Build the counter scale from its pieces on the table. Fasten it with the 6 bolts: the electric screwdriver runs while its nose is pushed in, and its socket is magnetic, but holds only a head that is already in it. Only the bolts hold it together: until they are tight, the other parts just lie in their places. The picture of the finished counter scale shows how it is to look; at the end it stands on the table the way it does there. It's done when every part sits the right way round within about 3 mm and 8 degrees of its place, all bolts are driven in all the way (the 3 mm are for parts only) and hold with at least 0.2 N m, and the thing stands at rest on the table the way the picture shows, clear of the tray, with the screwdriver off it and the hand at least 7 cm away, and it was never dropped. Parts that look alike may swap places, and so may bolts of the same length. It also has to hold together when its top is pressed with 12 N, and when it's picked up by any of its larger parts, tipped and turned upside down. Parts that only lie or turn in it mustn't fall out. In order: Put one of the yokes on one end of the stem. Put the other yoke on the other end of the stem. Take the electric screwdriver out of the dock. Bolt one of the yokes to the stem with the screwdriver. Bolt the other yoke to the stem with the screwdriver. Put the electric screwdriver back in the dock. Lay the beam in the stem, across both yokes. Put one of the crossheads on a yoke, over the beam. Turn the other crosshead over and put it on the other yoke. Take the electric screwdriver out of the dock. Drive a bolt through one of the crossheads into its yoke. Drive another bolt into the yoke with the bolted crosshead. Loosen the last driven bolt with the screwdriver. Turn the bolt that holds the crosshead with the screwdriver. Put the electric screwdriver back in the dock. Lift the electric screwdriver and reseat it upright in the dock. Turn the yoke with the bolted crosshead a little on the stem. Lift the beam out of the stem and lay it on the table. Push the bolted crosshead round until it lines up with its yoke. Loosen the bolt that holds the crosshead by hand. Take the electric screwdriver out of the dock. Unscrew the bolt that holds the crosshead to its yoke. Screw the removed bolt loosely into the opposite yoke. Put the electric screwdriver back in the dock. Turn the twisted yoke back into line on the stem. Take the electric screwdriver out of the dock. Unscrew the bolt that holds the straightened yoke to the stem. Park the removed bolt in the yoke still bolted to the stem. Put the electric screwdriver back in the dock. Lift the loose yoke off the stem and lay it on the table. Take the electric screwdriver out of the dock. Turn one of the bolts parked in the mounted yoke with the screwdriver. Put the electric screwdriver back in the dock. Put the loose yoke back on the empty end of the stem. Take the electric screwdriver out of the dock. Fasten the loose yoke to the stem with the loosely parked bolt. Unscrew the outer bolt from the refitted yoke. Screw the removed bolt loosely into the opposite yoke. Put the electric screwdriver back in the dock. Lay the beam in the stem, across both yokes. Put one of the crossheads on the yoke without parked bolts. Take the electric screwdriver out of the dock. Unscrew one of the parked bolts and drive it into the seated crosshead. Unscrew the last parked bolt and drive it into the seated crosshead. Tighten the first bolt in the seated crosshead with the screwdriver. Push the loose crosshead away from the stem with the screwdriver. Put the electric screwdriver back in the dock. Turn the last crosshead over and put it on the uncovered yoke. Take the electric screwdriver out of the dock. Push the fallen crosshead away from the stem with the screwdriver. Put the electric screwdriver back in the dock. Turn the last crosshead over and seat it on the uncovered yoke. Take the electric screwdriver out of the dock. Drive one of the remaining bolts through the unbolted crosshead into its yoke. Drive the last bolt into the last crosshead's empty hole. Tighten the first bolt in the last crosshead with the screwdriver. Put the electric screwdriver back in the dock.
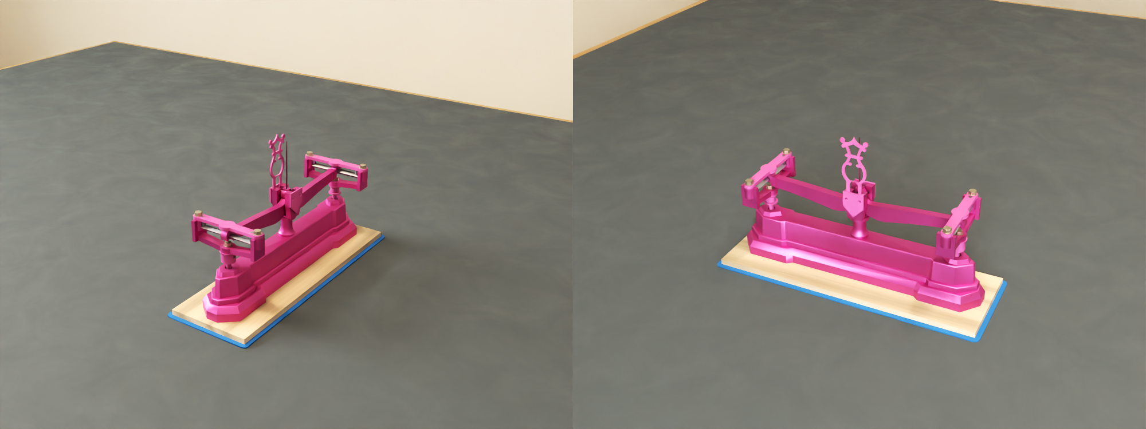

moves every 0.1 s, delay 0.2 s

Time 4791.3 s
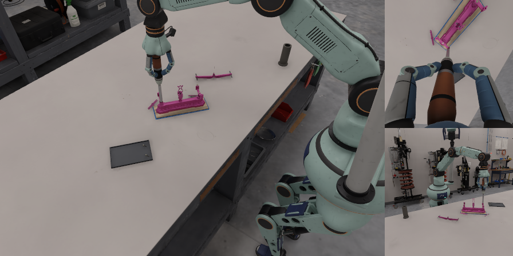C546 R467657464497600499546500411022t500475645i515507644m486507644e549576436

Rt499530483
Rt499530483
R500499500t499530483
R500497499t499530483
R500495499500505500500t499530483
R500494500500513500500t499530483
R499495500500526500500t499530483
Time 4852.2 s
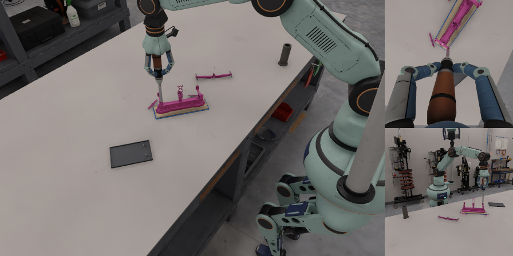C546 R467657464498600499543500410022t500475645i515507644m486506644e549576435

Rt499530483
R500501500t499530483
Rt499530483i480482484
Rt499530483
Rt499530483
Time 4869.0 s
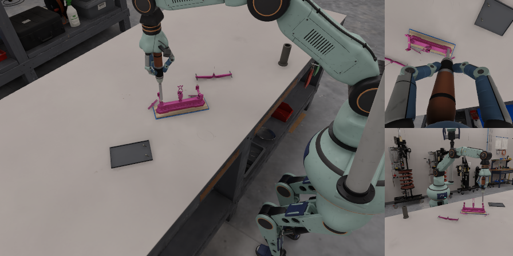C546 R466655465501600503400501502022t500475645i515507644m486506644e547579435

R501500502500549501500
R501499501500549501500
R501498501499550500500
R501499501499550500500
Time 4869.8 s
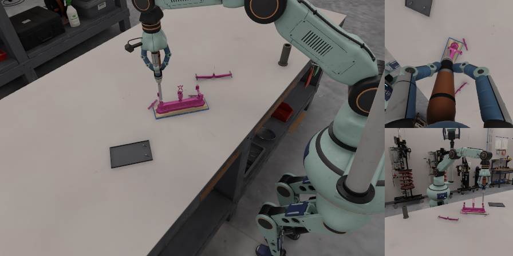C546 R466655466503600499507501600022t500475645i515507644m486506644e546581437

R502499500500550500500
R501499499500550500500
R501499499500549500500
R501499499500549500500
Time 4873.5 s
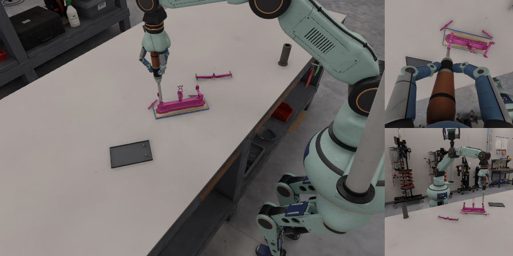C546 R467656465500600498600500496022t500475645i515507644m486506644e548578437

R500501501500488500500
R499501501500474500500
R499501501500463500500
R499500501500458500500
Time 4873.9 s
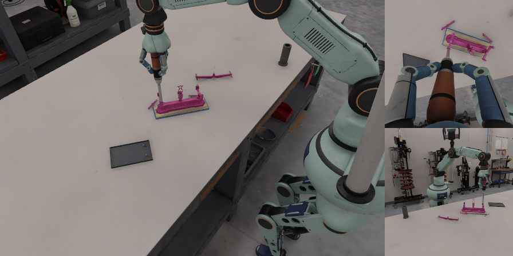C546 R467657465500600497599500511022t500475645i515507644m486506644e548578437

R499500501500457500500
R499500501501456500500
R499500500501456500500
R499500500500457500500
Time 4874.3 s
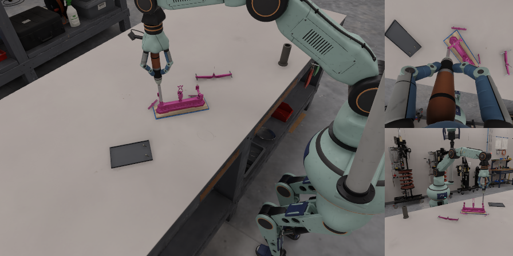C546 R467657466502600498567500574022t500475645i515507644m486506644e547580437

R499500500500457500500
R499501500500456500500
R498501500500456500500
R498501499500456500500
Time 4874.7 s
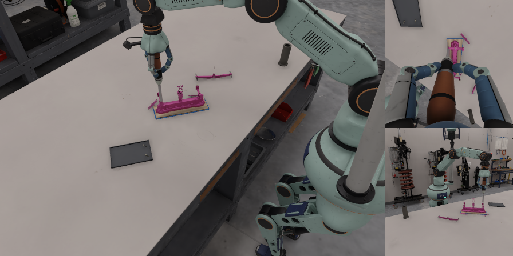C546 R467657466502600499516500599022t500475645i515507644m486506644e546581437

R499500499500456500500
R499500499500456500500
R499500499500456500500
R499500498500456500500
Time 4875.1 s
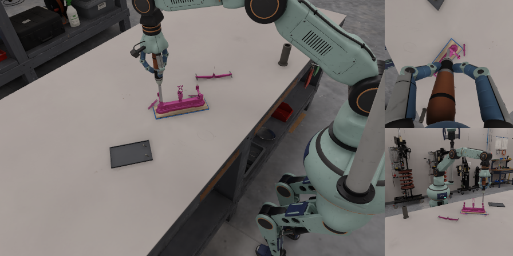C546 R466657465502600501443500582022t500475645i515507644m486506644e546581436

R500500498500457500500
R500500499500456500500
R500500499500457500500
R500500499500456500500
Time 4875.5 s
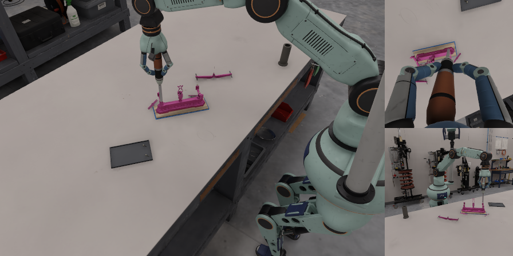C546 R466656465501600502404500529022t500475645i515507644m486506644e546580435

R501501499500456500500
R501501499500457500500
R501501499500457500500
R501501499501456500500
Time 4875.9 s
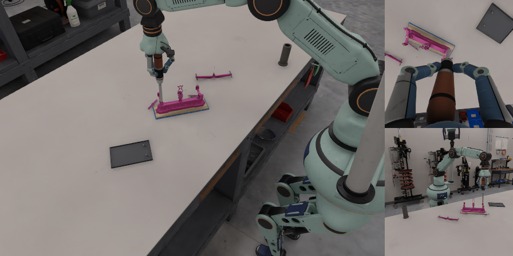C546 R466656464499600502407500464022t500475645i515507644m486506644e547578435

R501500499501456499500
R501500499500456499500
R501500500500457500500
R502500500500457500500
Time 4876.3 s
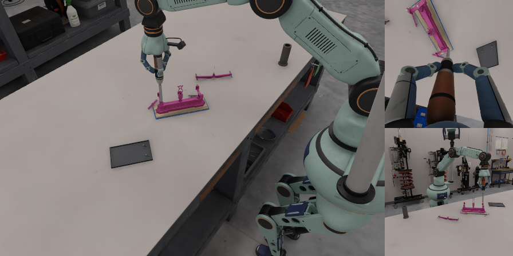C546 R466656464498600501450500413022t500475645i515507644m486506644e548577435

R501500500500456500500
R501500501500456500500
R501501501500460500500
R501501500500468500500
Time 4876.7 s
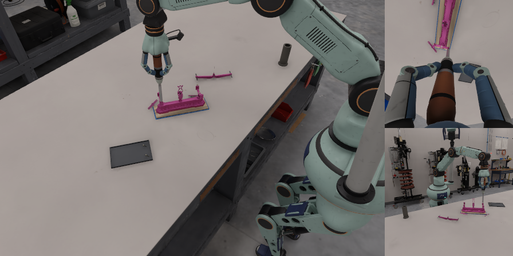C546 R467656464497600500514500401022t500475645i515507644m486506644e549576435

R501501500500478500500
R500501500500490500500
hold
hold
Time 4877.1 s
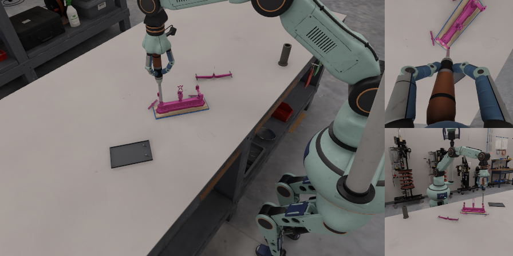C546 R467656464497600499546500411022t500475645i515507644m486506644e549576436

hold
R500501500
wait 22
R500500500
R500499500
R500496500
R500493500
R500489500500502500500i478481482
R500488500500506500500
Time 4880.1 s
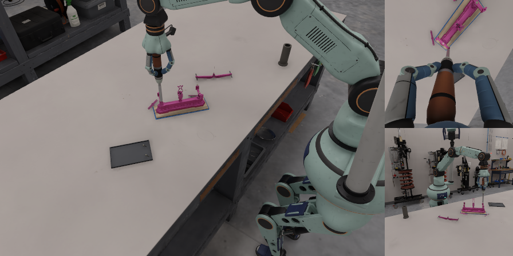C546 R467656464498600499546500411022t500475645i515507644m486506644e549576436

R499490500500513500500
R499493500500520500500
R500496500499526500500
R500498500499530500500
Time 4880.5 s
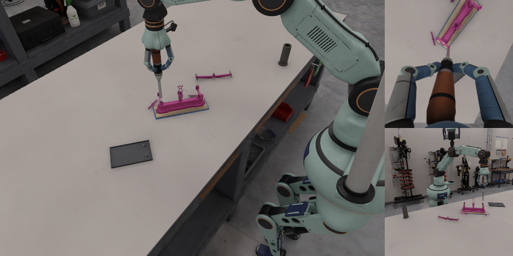C546 R467652464497600499537500407022t500475645i515507644m486506644e549576436

R500499501499532499500
R499500500499533500500
R499500501499533500500
R500499501499533500500
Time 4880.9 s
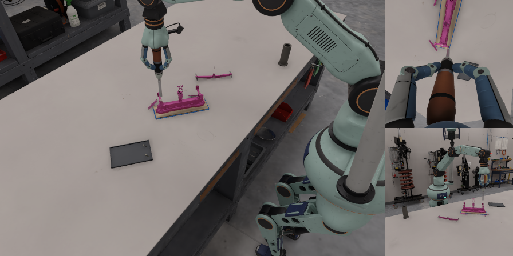C546 R467651464498600499494499400022t500475645i515507644m486506644e549576436

R501500501499533500500
R501500500499533500500
R501500500499534500500
R500500501499533500500
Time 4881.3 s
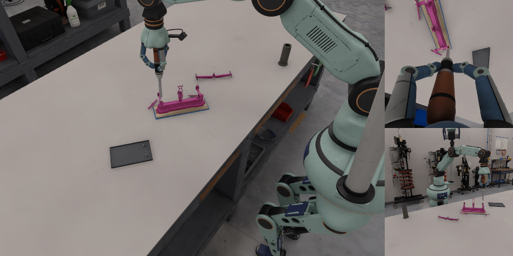C546 R467652465497600499440498420022t500475645i515507644m486506644e549576436

R500500501499533500500
R501500501499533499500
R501500501499533499500
R501500501499533500500
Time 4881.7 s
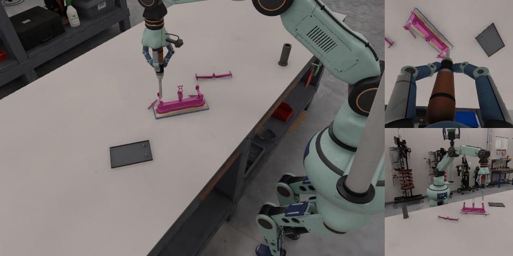C546 R467652465497600499411497454022t500475645i515507644m486506644e550576436

R501499501499533500500
R501500501499533500500
R501501501499533500500
R501500501499533500500
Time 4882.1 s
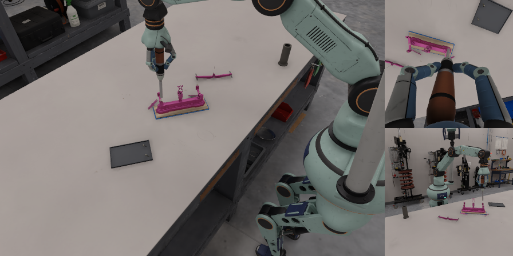C546 R467652466497600499400497509022t500475645i515507644m486506644e549576436

R501500500499534500500
R501500500498534500500
R501500500498533500500
R501500501499533499500
